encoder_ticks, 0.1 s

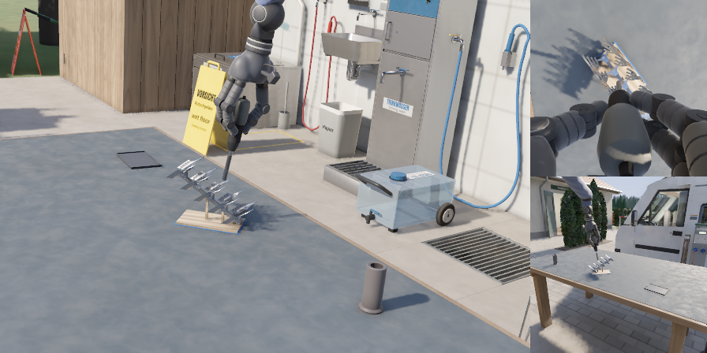R joints 89 58 -111 84 -64 -8 113, 817 -584 255, 14 -12 -98, 99 7 13, 19, tips 0 -21 176, 15 21 178, -15 19 178. Torso joints 942. Base. Camera 1628 721 657, -54 -78 -32, -84 54 8
3061,2706,788,3007,1317,1955,3332,19,0,-21,176,15,21,178,-15,19,178,942,0,0,2048

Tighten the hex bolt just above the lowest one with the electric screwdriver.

3052,2671,788,2895,1290,2090,3278,4,0,-1,168,15,5,172,-15,3,171,937,0,0,2048
